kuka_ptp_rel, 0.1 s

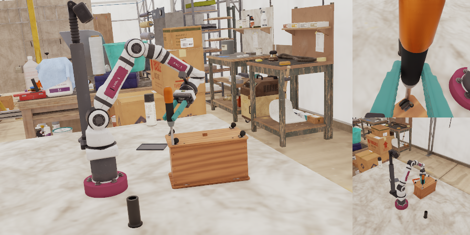R joints -3 29 97 -84 135 -81, 256 -118 284, -66 -58 -48, -66 75 -1, 29. Camera -60 -1504 608, 23 95 -22, 96 -25 -8

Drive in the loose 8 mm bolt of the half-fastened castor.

GRIP(0.4)
